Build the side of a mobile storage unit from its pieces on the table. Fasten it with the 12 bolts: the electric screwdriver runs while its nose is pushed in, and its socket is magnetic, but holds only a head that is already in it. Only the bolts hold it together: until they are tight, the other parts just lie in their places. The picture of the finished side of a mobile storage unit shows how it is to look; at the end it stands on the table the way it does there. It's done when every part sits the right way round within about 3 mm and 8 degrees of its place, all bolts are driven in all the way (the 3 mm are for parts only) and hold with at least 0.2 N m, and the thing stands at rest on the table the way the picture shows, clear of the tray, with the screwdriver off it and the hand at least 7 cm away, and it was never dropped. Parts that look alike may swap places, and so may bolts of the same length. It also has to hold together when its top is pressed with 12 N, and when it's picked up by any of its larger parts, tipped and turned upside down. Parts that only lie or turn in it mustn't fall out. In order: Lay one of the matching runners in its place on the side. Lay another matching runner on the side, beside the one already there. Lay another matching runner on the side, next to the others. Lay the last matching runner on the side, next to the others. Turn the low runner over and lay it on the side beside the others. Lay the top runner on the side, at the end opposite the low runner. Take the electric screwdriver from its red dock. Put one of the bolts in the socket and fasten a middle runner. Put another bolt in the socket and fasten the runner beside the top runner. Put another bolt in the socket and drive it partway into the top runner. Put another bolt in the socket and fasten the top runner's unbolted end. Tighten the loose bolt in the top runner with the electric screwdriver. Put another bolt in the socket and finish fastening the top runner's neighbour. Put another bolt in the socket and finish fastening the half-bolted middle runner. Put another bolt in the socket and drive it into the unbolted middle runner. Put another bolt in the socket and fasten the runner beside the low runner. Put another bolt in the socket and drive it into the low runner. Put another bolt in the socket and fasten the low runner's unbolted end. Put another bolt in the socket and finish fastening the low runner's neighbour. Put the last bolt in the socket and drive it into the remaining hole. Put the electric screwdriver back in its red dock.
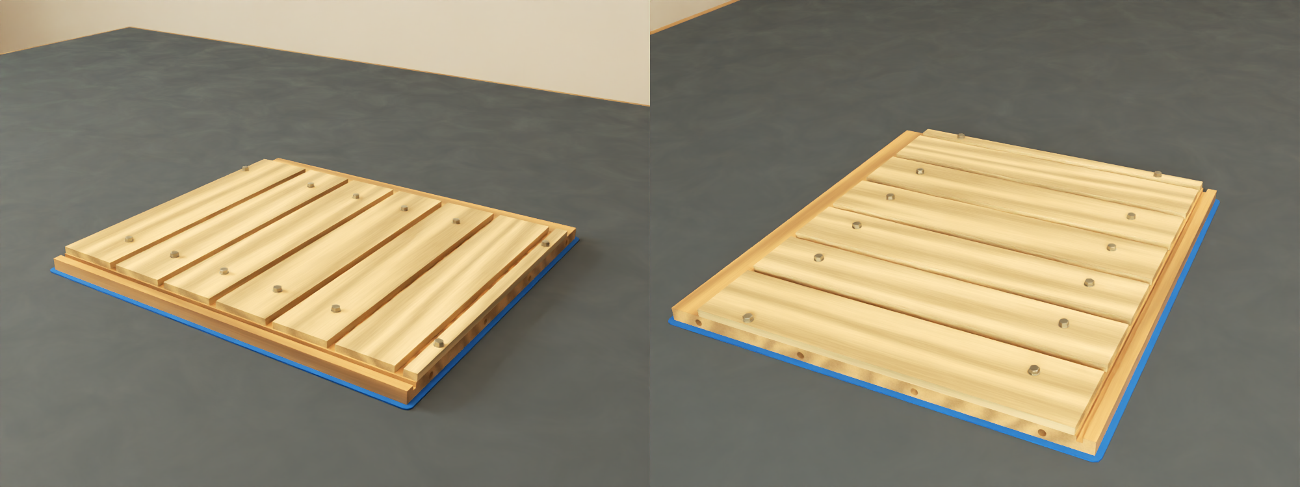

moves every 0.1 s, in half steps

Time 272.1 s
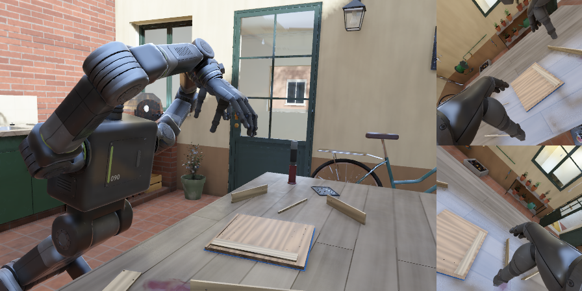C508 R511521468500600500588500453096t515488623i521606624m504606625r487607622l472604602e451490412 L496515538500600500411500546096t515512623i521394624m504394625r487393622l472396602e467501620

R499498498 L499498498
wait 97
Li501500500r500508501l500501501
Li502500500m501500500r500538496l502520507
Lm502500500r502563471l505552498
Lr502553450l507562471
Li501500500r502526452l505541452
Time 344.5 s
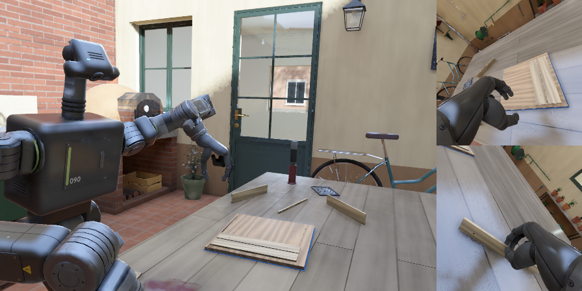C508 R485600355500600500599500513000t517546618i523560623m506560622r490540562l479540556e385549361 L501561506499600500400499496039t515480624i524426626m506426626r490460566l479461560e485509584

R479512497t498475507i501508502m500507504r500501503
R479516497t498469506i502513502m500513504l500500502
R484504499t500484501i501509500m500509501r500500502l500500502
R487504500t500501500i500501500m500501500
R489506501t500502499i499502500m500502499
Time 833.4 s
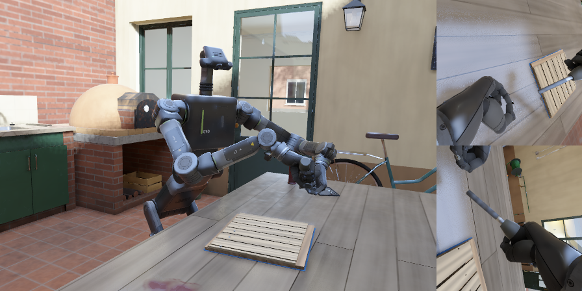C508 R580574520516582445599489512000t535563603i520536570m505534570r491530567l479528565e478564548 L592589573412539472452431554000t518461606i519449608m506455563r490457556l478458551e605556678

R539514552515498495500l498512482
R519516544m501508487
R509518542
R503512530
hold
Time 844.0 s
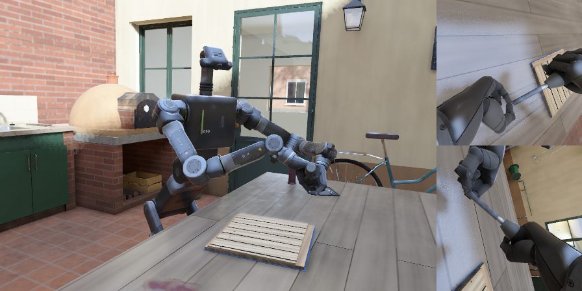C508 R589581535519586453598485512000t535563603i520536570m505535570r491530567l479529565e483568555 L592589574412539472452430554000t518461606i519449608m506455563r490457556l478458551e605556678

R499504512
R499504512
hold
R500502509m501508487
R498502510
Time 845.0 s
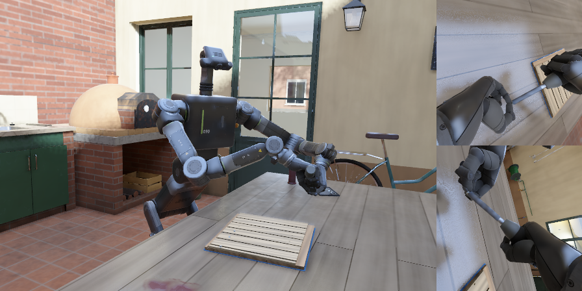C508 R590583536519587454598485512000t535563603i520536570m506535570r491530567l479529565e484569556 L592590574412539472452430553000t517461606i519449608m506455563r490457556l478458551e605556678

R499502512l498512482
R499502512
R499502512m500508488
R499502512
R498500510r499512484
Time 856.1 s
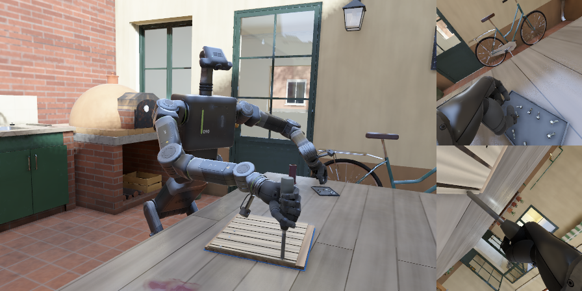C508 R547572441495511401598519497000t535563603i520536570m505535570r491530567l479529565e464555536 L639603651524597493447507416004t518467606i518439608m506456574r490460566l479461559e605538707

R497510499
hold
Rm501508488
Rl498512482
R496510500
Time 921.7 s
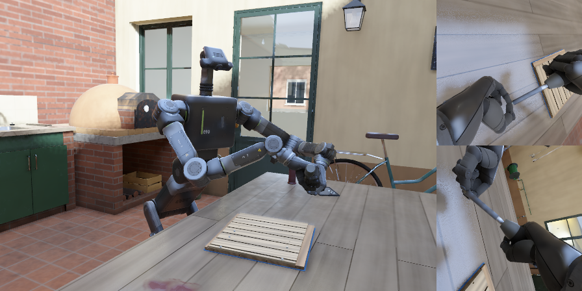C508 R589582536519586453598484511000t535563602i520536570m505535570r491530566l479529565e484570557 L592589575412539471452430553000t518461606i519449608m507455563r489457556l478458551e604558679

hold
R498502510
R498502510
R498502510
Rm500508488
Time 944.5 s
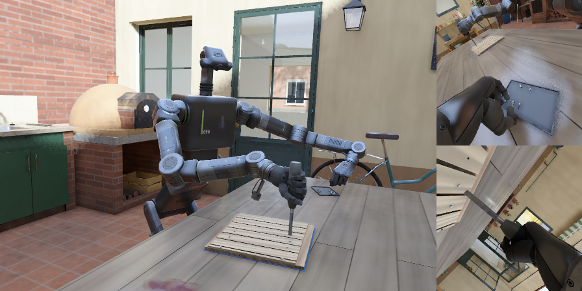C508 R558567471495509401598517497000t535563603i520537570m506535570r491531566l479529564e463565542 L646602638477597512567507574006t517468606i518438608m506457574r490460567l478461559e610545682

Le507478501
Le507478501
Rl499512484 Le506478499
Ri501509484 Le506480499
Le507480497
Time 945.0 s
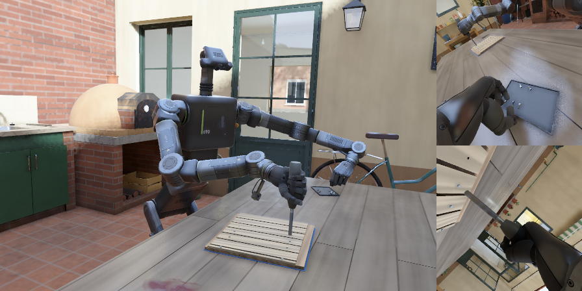C508 R558567471495510401598517497000t535563603i520537570m506535570r491531566l479529564e463565542 L646602638477597511567507574006t517468606i518438608m506457574r490460567l478461559e612539683

Le506480495
hold
Le505482493
Le505478493
hold
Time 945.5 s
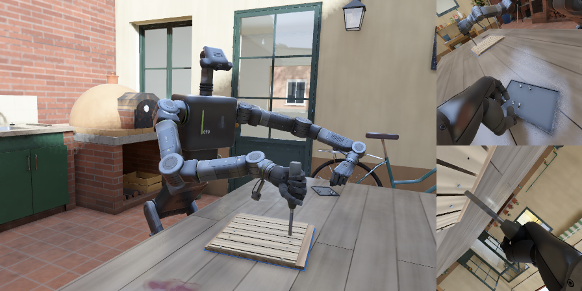C508 R558567471495510401598517497000t535563603i520537570m506535570r491531566l479529564e463565542 L646602638477597511567507574006t517468606i518438608m506457574r490460567l478461559e613533682

hold
Rr498512487
Rm499508487
hold
hold
Rl498512484
hold
Rm500507487
hold
Rr499512487
Rm501508487
hold
Rl499512484
hold
hold
hold
hold
hold
Ri502509485
hold
hold
hold
hold
hold
Rm500507487
hold
hold
hold
hold
Ri501509485
hold
hold
Rr499512486
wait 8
L495500503
L486510511
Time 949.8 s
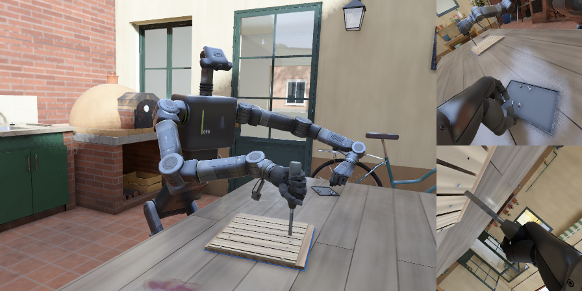C508 R558567471495510401598517497000t535563603i520537570m506535570r491530565l479529564e463565542 L646603638478597511567507574006t517468606i518438608m506457574r490460567l478461559e613533682

Rr499512487 L481522516
L485528514
Rm499507487 L492524506
Ri501509484 L496512502
L497502499500500500500
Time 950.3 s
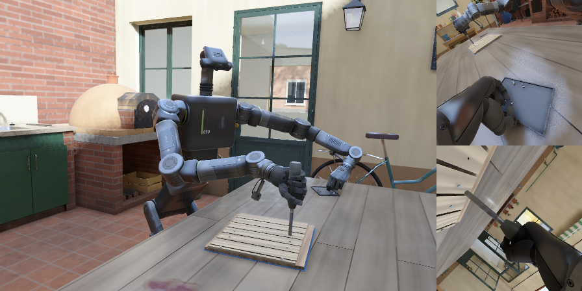C508 R558567471495510401598517497000t535563603i520537570m505535570r491531566l479529564e463565542 L644609640477597511567507574006t517468606i518438608m506457574r490460567l478461559e612535685

hold
hold
Rm500507487
hold
hold
Rr498512487
Ri502509484m501508487
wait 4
L496500502
L495502504
L495506504
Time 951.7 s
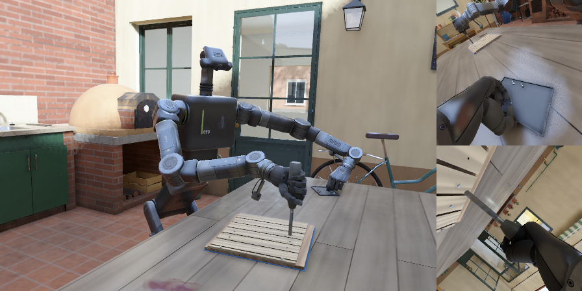C508 R558567471495510401598517497000t535563603i520537570m506535570r491530566l479529564e463565542 L644609640477597511567507574006t517468606i518438608m506457574r490460567l478461559e612536685

L495506503
L496496502
Lt500501501
Rm500507487
Rr499513488
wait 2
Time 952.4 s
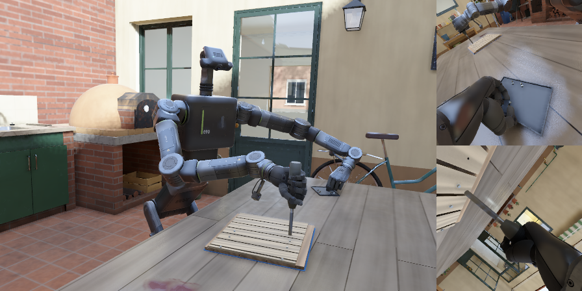C508 R558567471495510401598517497000t535563603i520537570m506535570r491531566l479529564e463565542 L644610641477597511567507574006t518469606i518438608m506457574r490460567l478461559e612536685

Lt500499500i500501500
L496500500t500495500i500505500
hold
L497500499i501505500
Rr499512487 Li501505500
Lt499499500i500505500
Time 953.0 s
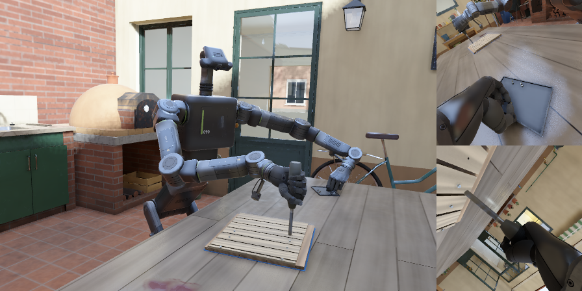C508 R558567471495510401598517497000t535563603i520537570m506535570r491531566l479529564e463565542 L643610641477597511567507574000t518464606i519444608m506457574r490460567l478461559e612536685

L496500500t499499500i500505500
Lt499498500
Lt499500500i500501499
Ri501509485r498512487 Lt500498498i501503497m500500499r500500499
Lt501493495i502508495m500500497r500500497l501499498
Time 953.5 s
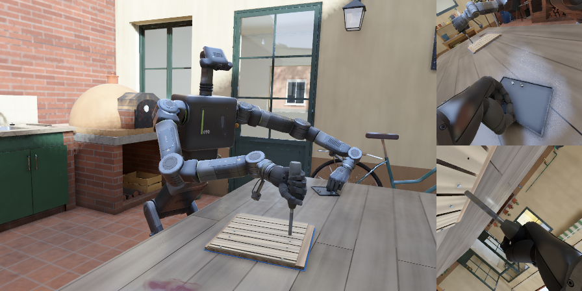C508 R558567471495510401598517497000t535563603i520537570m506535570r491531566l479529564e463565542 L643610641477597511567507574000t518463606i519447608m506457574r490460566l478461559e612536685

Lt501488493i502511493
Lm500500497r500500497l501499497
Rl498511484 Lt501490495i500510494m500500497r500500497
Lt501493497i500507496m500500497r500500497l500500498
Rm499507487 Lt501497499i500504498m500500497r500500497l500500498
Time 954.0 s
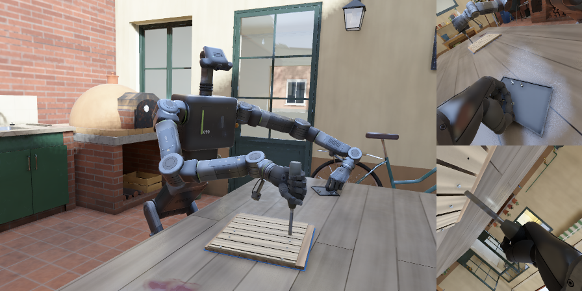C508 R558567471495510401598517497000t535563603i520537570m505535570r491531566l479529564e463565542 L643610641477597511567507574000t517461605i521450607m506457569r490460561l479460555e612536685

Lt501498499i499503498m500499498r500499498l500499498
Rl499512484 Lm500499500r499498500l500499500
L498498501m500500501r499499501l500500501
Lm500500502
Rm500507487 Lr500500501
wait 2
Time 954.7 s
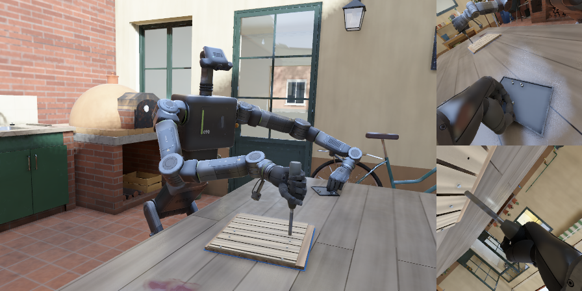C508 R558567471495510401598517497000t535563603i520537570m505535570r491531566l479529564e463565542 L643610641477597511567507574000t518462605i519449607m506456569r490459561l479460555e612536685

R501492506504500498500m501507487r499512487 L496490500l500500501
R504482513506500499500 L495474498
R511478528512498497500 L488462488502494504500t500497499
R518486542523496493500 L477462471509482509500t500496498i501505497l501500500
R524498555531496491500 L464470453517470516500t500495498r500500499l501500499
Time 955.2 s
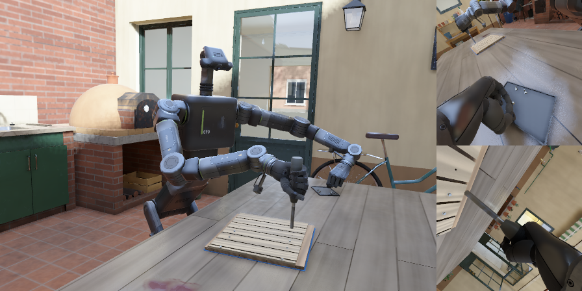C508 R561565476497518402599515500000t535563603i520537570m506535570r491531566l479529564e465564542 L641604638474596513562507578000t518462605i519450607m506456569r490459562l478460556e612533688

R531504558533496491500 L454476438524458522500t500494498i501506497m500500499
R531508560534496492500r499512486 L448480430528452526500i501507496r500500498l500500499
R529508559534498492500 L446480426528450526500m500500498l500500499e503494492
R529504559533496491500i502509484 L444482427527450527500t501494497r500499499
R529504559533496491500 L445486429528450526500t501493497i498504497r500499499l500500499
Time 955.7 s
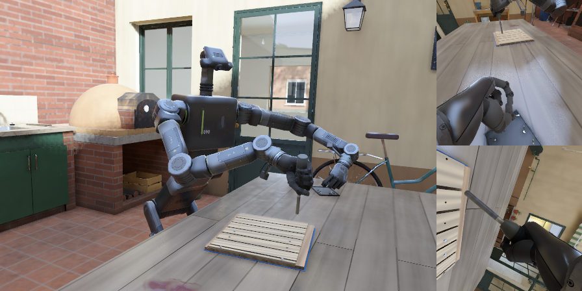C508 R570568492503546411600506506000t535563603i520537570m506535570r491531565l479529564e472565545 L628599620447583518525495597000t517460605i523453606m506456567r490459560l479460554e613532687

R529502559533496491500 L445486429528450526500t502492497i498503498
R530502557533496491500 L447484428528450526500m500500499e504492489
R531502554533496491500 L447482428528448526500i498503498
R529506555534496492500e527494514 L447482428528448526500t502494497
R527508556534496492500e517486503 L447482428528450526500t502494496i499505496
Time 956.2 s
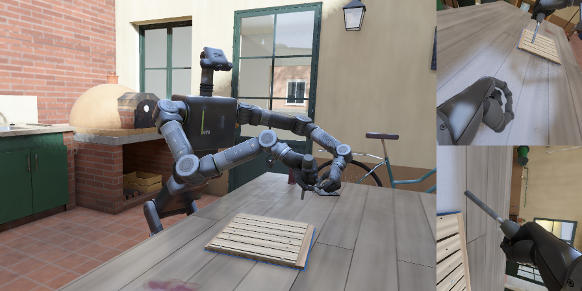C508 R579571507510569428599496510000t535563603i520537570m506535570r491530565l479529564e479566549 L613595601423563508485470594000t516459606i522451607m506456566r490458559l478460554e613530684

R528510558533496491500 L444482430528450526500t502493496
R528510558531496491500m500508487 L443482432530450525500t502492496i499506496r500500499
R528506558533496491500r499513487 L442482430530448525500t503490494i500508494m500499499l500499499
R523504551528498493500 L441482429527450524500r500499498l500499498
R517508545520498495500 L438480428528450526500t503491495e505472460
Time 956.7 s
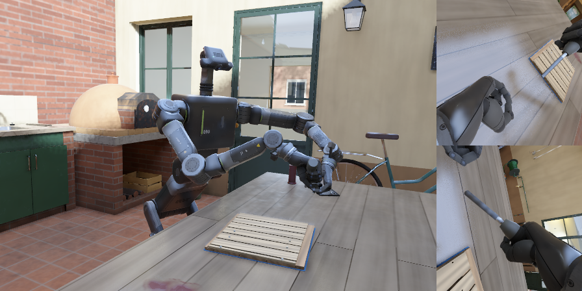C508 R587575523518585450598486511000t535563603i520537570m506535570r491531566l479529564e484566553 L598591581412545484458441569000t515458606i520450607m506455565r490458558l478459553e614527678

R512512539512498497500 L451482444523460520500t504490494i502509493m500500499
R506512535 L474490475512478510500
R503510534i501509484r498512487 L491496495i502510493m500500499
R502512532 Lt504489494m500500499r500500499
R500510522
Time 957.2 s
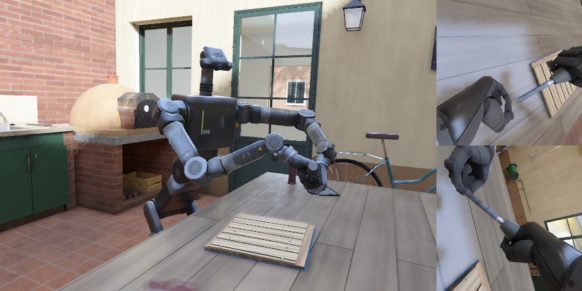C508 R589579531519587454598484511000t535563603i520537570m506535570r491531566l479529564e485569557 L592588573412538472452431554000t515458606i519450607m506455564r490457557l478459552e615523673

R498502510 Lt504490494
R496498502500500500500 Li502509494
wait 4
Rm499507487
hold
hold
hold
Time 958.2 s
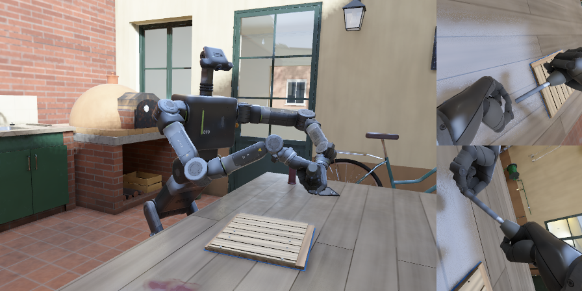C508 R590580533519587454598484511000t535563603i520537570m505535570r491531565l479529564e485570558 L592588573412538472452431554000t515458606i519450608m506455564r490457557l478459552e615523673

hold
Rm500507487
hold
Rr499513488
Rm501507487
hold
hold
hold
hold
hold
hold
hold
hold
Rr499512487
hold
hold
Rr498512487
hold
hold
Ri502509485
hold
Rm500507487
hold
hold
hold
hold
hold
Rr499512487
hold
hold
hold
hold
hold
hold
hold
hold
Ri501509484
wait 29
Rr499512486
hold
hold
hold
hold
Ri502509485m499508487
hold
hold
Rr498512487
hold
Rm500507487
hold
hold
hold
Rm501508487
Rr499513487
hold
hold
hold
hold
hold
hold
hold
Ri501509484
hold
Rm500507487
hold
hold
hold
hold
Rr499513488
hold
hold
hold
hold
Rr498512487
hold
hold
hold
hold
hold
hold
hold
hold
hold
hold
hold
hold
hold
hold
hold
hold
hold
Rr499512487
hold
Rm499507487
hold
hold
hold
hold
Rm500507487
hold
hold
Rm501507487 Lt503494499i501505498m500500501r500500501l500500501
Ri502509485 Lt502509511i498488512m500501505r500500503
Lt499531518i495468517m500503506r500503505l501502505
Lt498537515i496463514m500500506r500502507l501501504
Lt500530507i498473505m500500506
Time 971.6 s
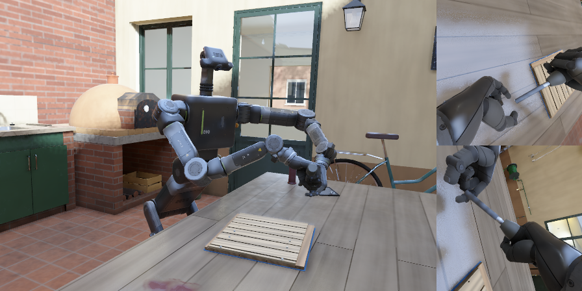C508 R590580533519587454598484511000t535563603i520537570m506535570r491531566l479529564e485570558 L592588573412538472452431554029t515484623i515422625m506457569r490460562l479460556e615523673

Lt500515502i500487501m500499505r500500504l500500502
hold
Ll500500502
Li500499500
Ll500500501
Ll500501501
hold
hold
hold
Rm500507487
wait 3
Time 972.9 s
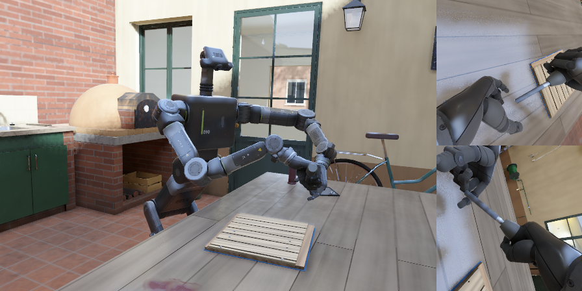C508 R590580533519587454598484511000t535563603i520537570m506535570r491531566l479529564e485570558 L592588573412538472452431554051t515499625i515408625m506456574r490460566l478461559e615523673

R496492497 L503498507496506497500t500499499i500503498
R493482481i501509484e498484481 L527498527487524486500t500496497i500509489
R489470468496500502500e491470464 L550500549477540476500t500492492i501513483
R483462464480502505500e489464459 L561500562471550472500t501487483i501510485
R478460468465504510500 L562500563470554470500i501509492
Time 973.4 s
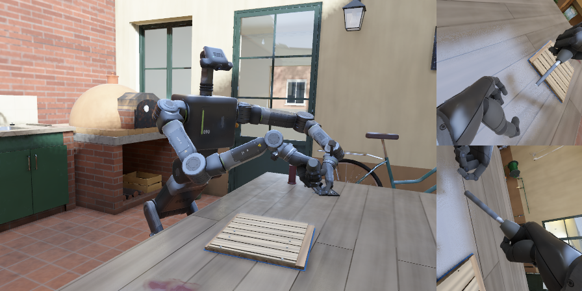C508 R588576527518584449598486511000t535563603i520537570m506535570r491531566l479529564e483566552 L601589582413548487459446573035t516489617i516422609m506456574r490460566l478461559e614526678

R472458474452506515500 L563498565470554470500t501490490i501510498
R467456474445508515500 L562498568470552470500t501490496i502512500
R469456477445508515500 L560498569470552470500t501490499i502512500
R471456476445508515500 L558500570469554468500t501491499i501505500e499502507
R471460476445508515500 L558500570470554470500t500494500i500504500
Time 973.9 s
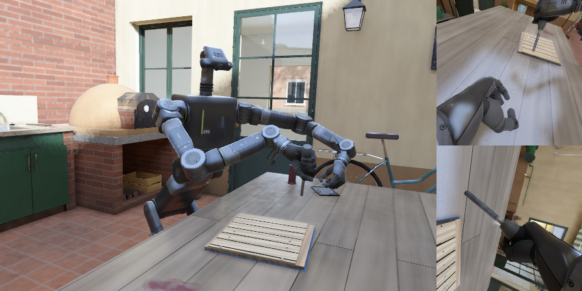C508 R580563518503548412600506507000t535563603i520537570m506535570r491531566l479529564e482561547 L620591603431572511495480598010t517472606i518438608m506456574r490460566l478461559e614529683

R469460473445508515500 L559498567470554470500t500495500
R470460470445508515500 L557500568470552470500t499501500i500503499
R473462471452506515500 L556500569471552472500t501494497i502511495m500500497r500500498l501500498
R482474482469504510500 L556502569473552471500t502486493i504516491r500500497
L555502567472552469500t502484492i503514491m500500497l501499497e501496493
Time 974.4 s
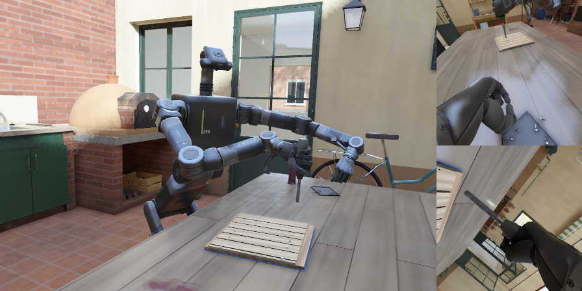C508 R574554512495510401598518497000t535563603i520537570m506535570r491531566l479529564e479558543 L637592620459590515538502593000t518462603i520450602m507456572r490460564l479461558e613530684

L556502569470552470500t499502502i498491505m500500502r500500502l500500502
L550502567473546473500t499505502r500500502l500500502
L528502540486528485500t499505503
Lt500503502r500500501l500500501
hold
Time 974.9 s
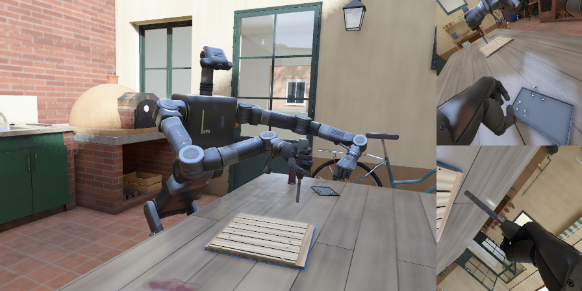C508 R574554512495511401598518497000t535563603i520537570m506535570r491531566l479529564e479558544 L646593631476597509561507579003t517466606i518440608m507456574r490460566l479461559e613530683

hold
hold
hold
Rm499507487
hold
hold
hold
hold
Rm500507487
hold
hold
hold
Rm501508487
hold
hold
hold
hold
hold
hold
Ri502509485r498512487
hold
hold
hold
Rm500507487
hold
hold
hold
hold
hold
hold
Rr499512487
hold
hold
hold
hold
hold
hold
Ri501509484
hold
hold
hold
hold
hold
hold
Rm499507487
hold
hold
hold
hold
Rm500508487
hold
hold
hold
Rm501507487
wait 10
Ri502509485
hold
Rm500508487
hold
hold
Rr499513488
hold
hold
hold
hold
hold
Ri501509485r498512487 L497496504500494500500
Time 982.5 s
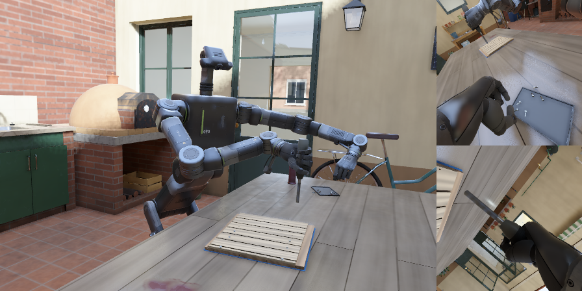C508 R574554512495511401598518497000t535563603i520537570m506535570r491531566l479529564e479558544 L646593631476597510561507579004t518467606i518440608m507456574r490460566l479461560e613530683

L500496509500470500500
L500494513502448499500
R496494502501500497500l499512485 L501492515504438500500
L500492513503436501500
R496498500502500499500m499507487 L500494513503434501500
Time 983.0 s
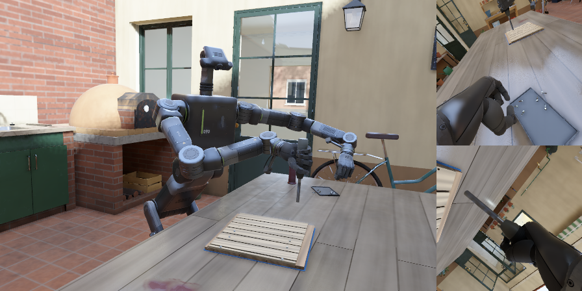C508 R574554512495511401598517497000t535563603i520537570m505535570r491531566l479529564e479558544 L647593633473596500517505598004t518467606i518440608m507456574r490460566l479461560e610527700

L500496513503436501500
L500496513503436501500
R498496501 L498496514503436501500
Rm500507487 L497494512503436501500
L497494512504436500500
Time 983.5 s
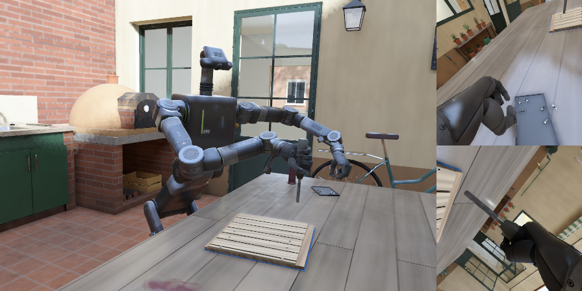C508 R574554512495511401598518497000t535563603i520537570m505535570r491531566l479529564e479558544 L648592636475596489466501594004t518467606i518440608m507456574r490460566l479461560e603520717

Ri501509484 L498496510504438500500
L495496509503442501500
Rm501507487l498511485 L495496507503444501500
L492494506503446501500
L492496506503448501500
